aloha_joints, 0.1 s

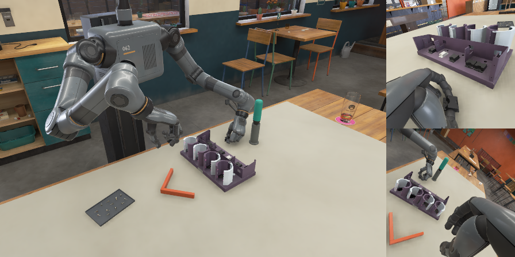R joints 27 45 2 109 82 -100 -34, 540 -260 294, 0 1 -100, 34 94 1, 23, tips 17 27 123, 25 66 125, 6 66 125, -13 40 67. L joints -1 37 -9 98 76 -74 -28, 440 244 0, -35 -30 -89, -72 69 5, 8, tips 16 -30 107, 25 -63 108, 6 -45 63, -14 -43 56. Torso joints 683. Base. Camera 1042 -695 731, -57 64 -51, 75 66 -1
[-0.013, 0.641, -0.161, 1.714, 1.318, -1.283, -0.490, 0.08, 0.016, -0.030, 0.107, 0.025, -0.063, 0.108, 0.006, -0.045, 0.063, -0.014, -0.043, 0.056, 0.472, 0.786, 0.036, 1.908, 1.433, -1.745, -0.588, 0.24, 0.017, 0.027, 0.123, 0.025, 0.066, 0.125, 0.006, 0.066, 0.125, -0.013, 0.040, 0.067, 0.683, 0.000, 0.000, 0.000]

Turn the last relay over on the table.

[-0.021, 0.640, -0.162, 1.722, 1.305, -1.264, -0.501, 0.00, 0.017, -0.033, 0.106, 0.025, -0.060, 0.107, 0.006, -0.045, 0.063, -0.013, -0.042, 0.057, 0.473, 0.786, 0.034, 1.906, 1.432, -1.745, -0.588, 0.24, 0.017, 0.027, 0.123, 0.025, 0.067, 0.125, 0.006, 0.066, 0.125, -0.013, 0.041, 0.067, 0.683, 0.000, 0.000, 0.000]
